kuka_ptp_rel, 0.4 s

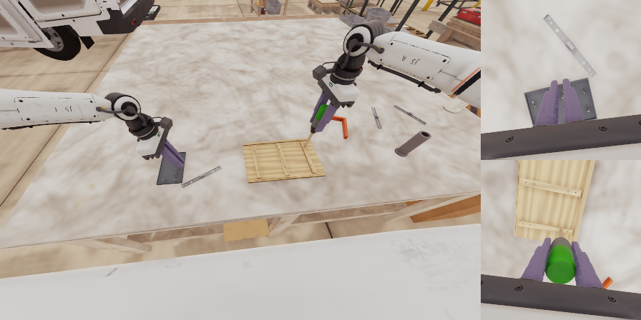R joints 88 48 -88 77 -91 89 -63, 546 -329 154, 1 1 -100, 100 3 1, 38. L joints 99 38 -126 87 -67 52 121, 498 185 55, -2 -24 -97, -99 11 -1, 9. Torso joints 360. Base. Camera 141 -7 558, 56 -6 -82, -11 -99 0

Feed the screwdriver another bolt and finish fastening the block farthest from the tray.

R: PTP_REL {A1 -0.09, A2 -0.15, A3 -0.02, A4 -0.27, A5 -0.03, A6 -0.10, A7 -0.12}
R: GRIP(27.9)
L: GRIP(9.7)
